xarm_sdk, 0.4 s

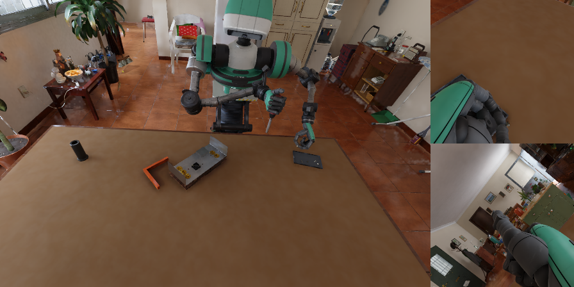R 480 163 1129, 58 81 9, 80 -59 12, 0, tips 66 94 80, 21 36 68, 5 32 58, -11 29 54, -27 36 67. L 416 306 836, 30 -62 -72, -72 -65 26, 0, tips 18 -39 106, 19 -52 107, 6 -44 71, -10 -41 63, -21 -40 57. Base. Camera 1157 -175 1515, -74 5 -68, 1 100 7
right.set_servo_cartesian([479.9, 162.9, 1128.9, 54.5, -81.3, 179.6])
right.set_gripper_position(0)
right.move_thumb(65.8, 94.3, 79.7)
right.move_index(21.4, 36.1, 68.2)
right.move_middle(5.3, 31.6, 57.7)
right.move_ring(-11.4, 29.2, 53.9)
right.move_little(-27.1, 35.7, 67.4)
left.set_servo_cartesian([415.6, 305.8, 836.0, 160.3, -39.7, -35.1])
left.set_gripper_position(0)
left.move_thumb(17.5, -38.9, 105.9)
left.move_index(19.1, -52.2, 107.5)
left.move_middle(6.2, -43.7, 70.5)
left.move_ring(-9.6, -41.1, 62.8)
left.move_little(-20.8, -39.6, 57.0)
base.move(0.0, 0.0, 0.0)

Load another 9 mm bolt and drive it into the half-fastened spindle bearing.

right.set_servo_cartesian([480.6, 161.9, 1129.8, 58.0, -81.3, 175.2])
right.move_thumb(64.0, 95.3, 79.7)
right.move_index(21.6, 37.3, 63.9)
right.move_middle(5.2, 34.9, 56.8)
right.move_ring(-11.9, 31.2, 51.0)
right.move_little(-28.0, 37.0, 64.9)
left.set_servo_cartesian([423.7, 253.3, 858.6, 154.8, -57.0, -37.0])
left.move_thumb(17.4, -39.9, 105.1)
left.move_index(19.0, -50.6, 106.5)
left.move_middle(6.1, -43.5, 70.2)
left.move_ring(-9.6, -41.1, 62.3)
left.move_little(-20.6, -39.6, 57.2)
base.move(0.0, -0.1, 0.0)
